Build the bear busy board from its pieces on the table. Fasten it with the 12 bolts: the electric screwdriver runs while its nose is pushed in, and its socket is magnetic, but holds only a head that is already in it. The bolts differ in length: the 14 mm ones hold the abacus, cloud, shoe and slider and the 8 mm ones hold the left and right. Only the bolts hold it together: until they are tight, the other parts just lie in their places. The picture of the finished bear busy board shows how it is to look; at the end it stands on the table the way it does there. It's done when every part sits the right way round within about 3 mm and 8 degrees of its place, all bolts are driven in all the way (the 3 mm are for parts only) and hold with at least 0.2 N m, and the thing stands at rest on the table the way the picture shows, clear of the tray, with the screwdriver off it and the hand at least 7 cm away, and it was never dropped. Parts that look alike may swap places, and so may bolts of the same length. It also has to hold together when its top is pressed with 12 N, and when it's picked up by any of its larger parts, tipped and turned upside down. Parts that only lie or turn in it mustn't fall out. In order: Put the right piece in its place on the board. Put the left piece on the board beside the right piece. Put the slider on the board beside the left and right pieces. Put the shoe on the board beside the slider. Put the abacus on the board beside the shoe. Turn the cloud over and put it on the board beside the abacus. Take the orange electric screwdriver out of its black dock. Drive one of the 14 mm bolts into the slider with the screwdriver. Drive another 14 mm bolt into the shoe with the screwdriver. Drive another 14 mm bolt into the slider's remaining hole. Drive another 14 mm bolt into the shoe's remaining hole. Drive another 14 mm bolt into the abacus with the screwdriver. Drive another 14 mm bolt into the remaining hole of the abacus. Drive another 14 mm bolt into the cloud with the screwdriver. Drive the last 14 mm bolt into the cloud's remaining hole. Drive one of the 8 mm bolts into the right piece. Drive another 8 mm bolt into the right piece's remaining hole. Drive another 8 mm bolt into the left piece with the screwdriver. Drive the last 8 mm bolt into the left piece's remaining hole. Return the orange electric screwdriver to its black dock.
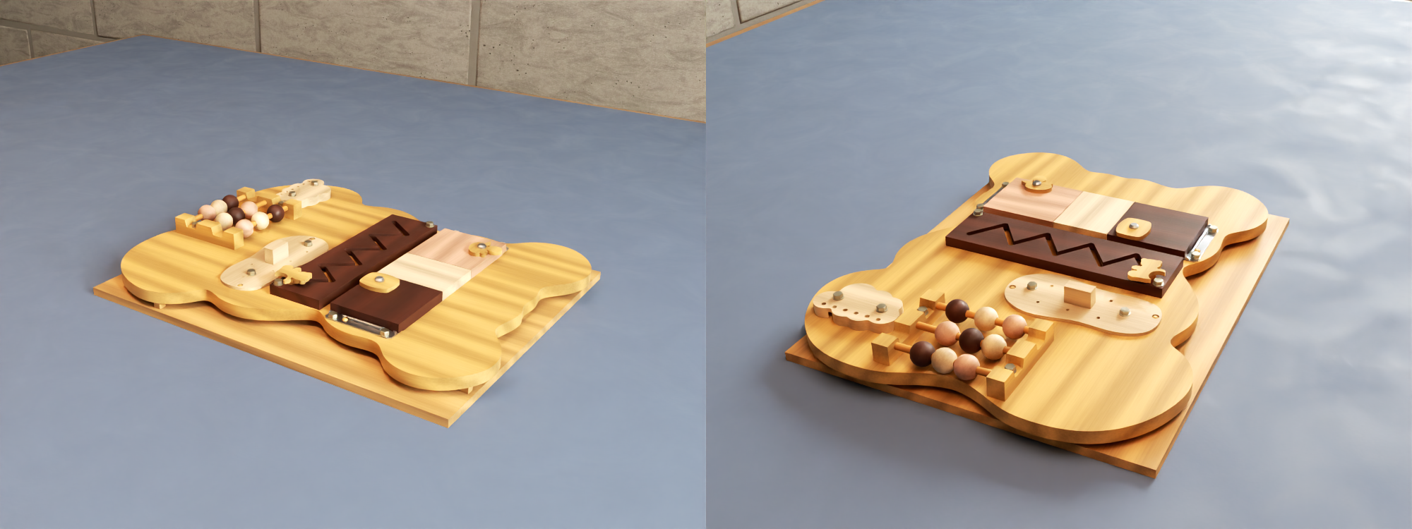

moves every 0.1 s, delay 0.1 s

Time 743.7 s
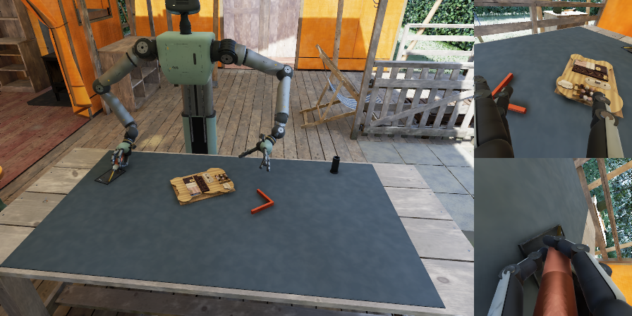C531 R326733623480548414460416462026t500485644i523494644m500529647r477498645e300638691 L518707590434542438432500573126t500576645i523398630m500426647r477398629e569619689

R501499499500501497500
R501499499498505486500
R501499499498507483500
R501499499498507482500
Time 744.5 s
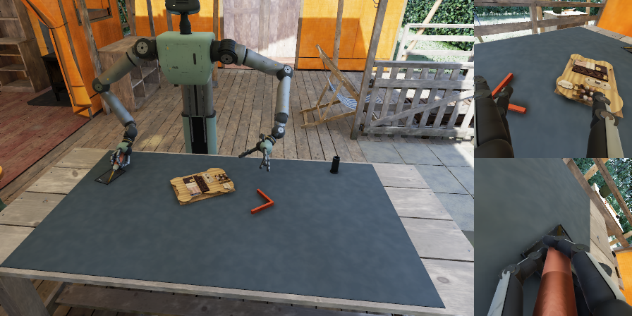C531 R327733623484549414426436477026t500485644i523494644m500529647r477498645e298636694 L518707590434542438432500573126t500576645i523398630m500426647r477398629e569619689

R501498499497507482500
R500498499497508482500i500498499
R500499499498508482500
R500499499498507482500
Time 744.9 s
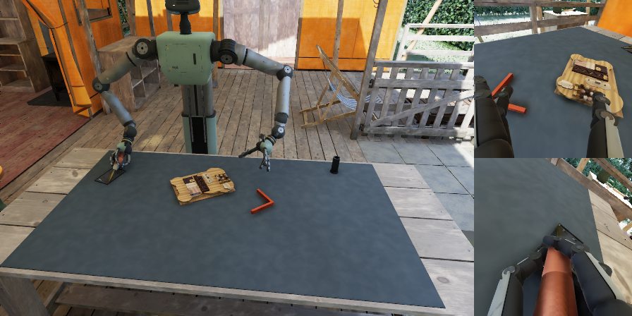C531 R328732622487549414410457489026t500485644i523494644m500529647r477498645e298636696 L518707590434542438432500573126t500576645i523398630m500426647r477398629e569619689

R500498499498507482500
R500498499498508482500
R500499499498508483500
R499499499498506486500
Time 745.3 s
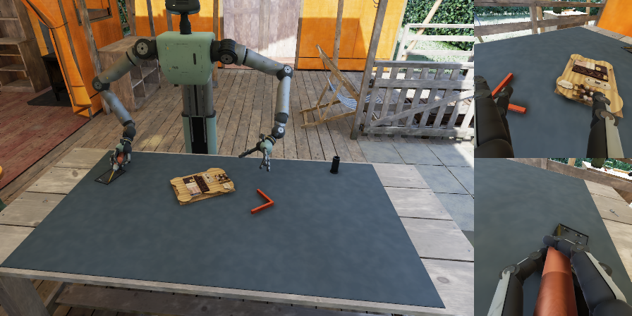C531 R328732622489548413402481501026t500485644i523494644m500529647r477498645e298635697 L518707590434542438432500573126t500576645i523398630m500426647r477398629e569619689

hold
R499500500501501497500
hold
hold
